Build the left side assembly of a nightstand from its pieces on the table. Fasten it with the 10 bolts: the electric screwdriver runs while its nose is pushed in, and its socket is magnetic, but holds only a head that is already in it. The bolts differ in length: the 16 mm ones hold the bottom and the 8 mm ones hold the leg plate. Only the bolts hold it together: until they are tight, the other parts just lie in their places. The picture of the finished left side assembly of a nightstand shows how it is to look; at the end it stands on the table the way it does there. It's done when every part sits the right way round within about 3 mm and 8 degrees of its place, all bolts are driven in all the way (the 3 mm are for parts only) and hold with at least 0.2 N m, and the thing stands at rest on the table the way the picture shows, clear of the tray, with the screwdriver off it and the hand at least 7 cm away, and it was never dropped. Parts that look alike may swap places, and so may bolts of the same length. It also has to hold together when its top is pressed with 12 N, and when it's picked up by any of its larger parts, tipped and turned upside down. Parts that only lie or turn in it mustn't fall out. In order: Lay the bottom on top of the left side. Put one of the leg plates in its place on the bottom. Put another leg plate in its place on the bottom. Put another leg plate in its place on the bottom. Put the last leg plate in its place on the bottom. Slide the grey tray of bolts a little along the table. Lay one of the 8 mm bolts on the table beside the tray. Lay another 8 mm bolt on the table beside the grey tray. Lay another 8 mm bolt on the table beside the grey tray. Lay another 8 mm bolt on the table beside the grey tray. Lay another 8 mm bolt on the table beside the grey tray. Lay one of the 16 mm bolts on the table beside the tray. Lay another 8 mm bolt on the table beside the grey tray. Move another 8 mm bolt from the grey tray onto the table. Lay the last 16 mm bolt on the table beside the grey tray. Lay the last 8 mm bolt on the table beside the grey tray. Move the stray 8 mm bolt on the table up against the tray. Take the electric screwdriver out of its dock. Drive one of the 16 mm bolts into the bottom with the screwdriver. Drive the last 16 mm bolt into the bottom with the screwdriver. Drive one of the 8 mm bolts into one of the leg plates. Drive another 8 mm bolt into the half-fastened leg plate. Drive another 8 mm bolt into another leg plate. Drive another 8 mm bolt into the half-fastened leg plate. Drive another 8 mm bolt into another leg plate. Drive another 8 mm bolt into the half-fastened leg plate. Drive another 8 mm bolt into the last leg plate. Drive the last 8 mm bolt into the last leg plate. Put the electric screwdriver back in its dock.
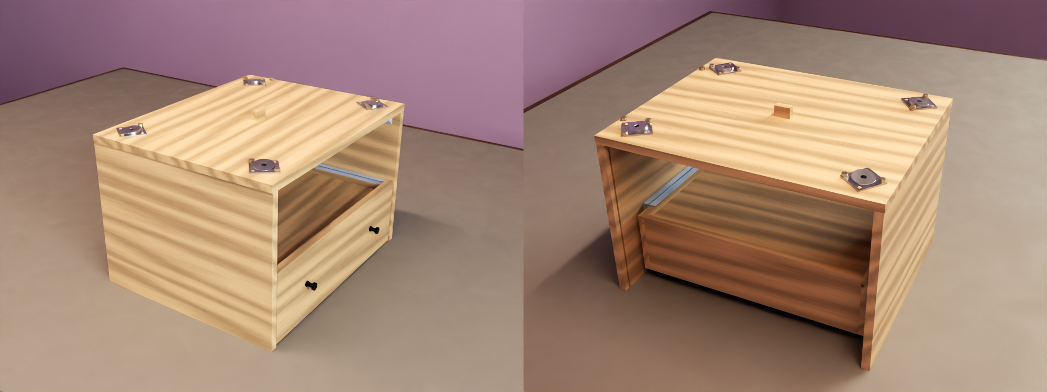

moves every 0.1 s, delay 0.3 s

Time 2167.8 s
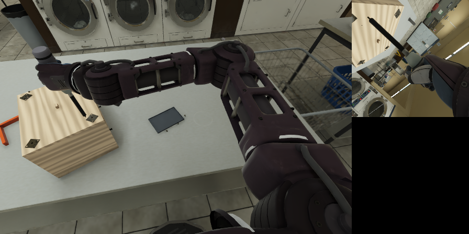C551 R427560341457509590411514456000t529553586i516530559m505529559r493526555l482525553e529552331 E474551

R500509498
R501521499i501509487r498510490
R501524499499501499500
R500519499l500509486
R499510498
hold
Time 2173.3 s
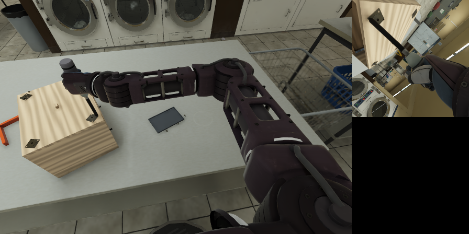C551 R427574353458510590411513457000t530553586i517530559m505529559r492526555l482525553e532562330 E474551

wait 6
Rm499509491
hold
R500500498l499509487
hold
R499500498
Ri500509487
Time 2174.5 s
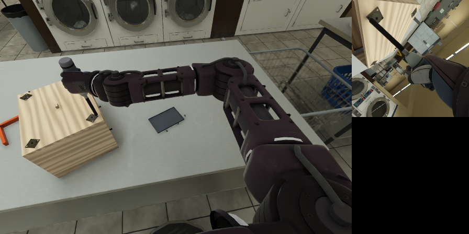C551 R427574353458509590411513457000t530553586i517530559m504529559r492525555l482525553e532561330 E474551

R498500498
R499500498
R500500498i501509487
R501500498
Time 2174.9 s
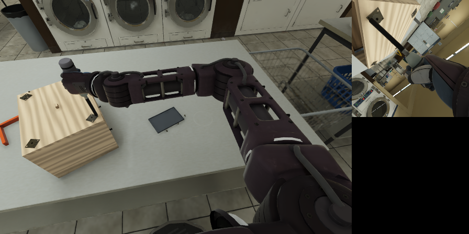C551 R427574353458510590411513457000t530553586i516530559m504529559r492525555l482525553e532562330 E474551

R501500498
R501500499
hold
R499500499m500509491
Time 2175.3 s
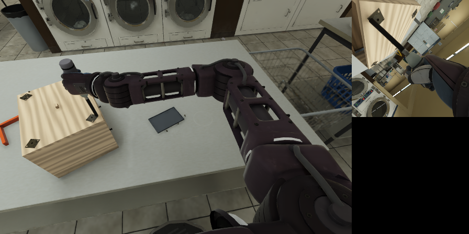C551 R427574352458509590411513457000t529553586i516530559m504529559r492526555l482525553e532562330 E474551

R499500500l500509486
R499500499
R498500499
R498500498
hold
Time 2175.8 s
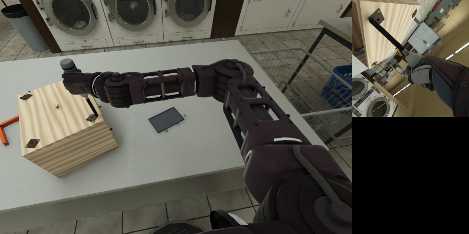C551 R427575353458510590411513457000t529553586i516530559m504529559r492525555l482525553e532562330 E474551

R499499498
R500499498
hold
Rr500510491
hold
